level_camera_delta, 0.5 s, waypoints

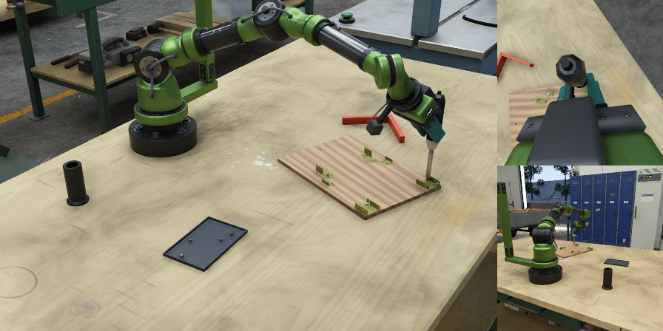R 373 612 1248, 54 76 36, 55 0 -84, 28. Camera 1503, -1 48 88, 100 2 0

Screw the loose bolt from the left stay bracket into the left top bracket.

R500502500500500500472
